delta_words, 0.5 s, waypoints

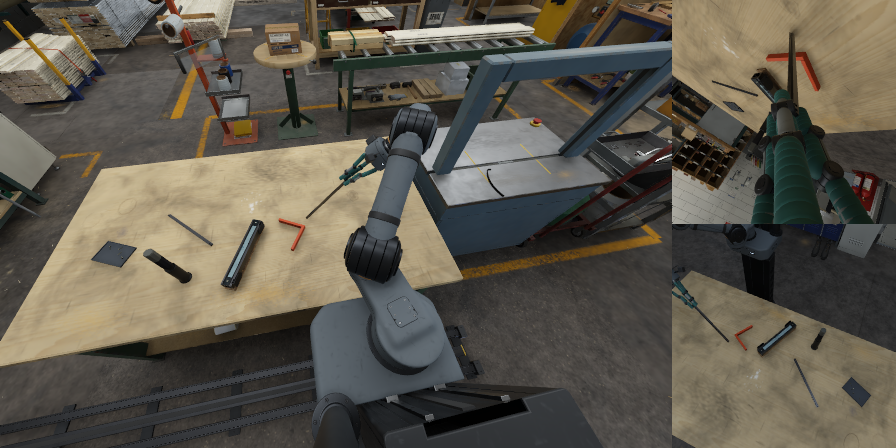R 37 629 641, -71 70 -1, 70 71 1, 17. Base. Camera 882, 0 83 56, 100 0 0

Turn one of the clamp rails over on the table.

R right 98 down 127 away 3 tipright 4 close 2
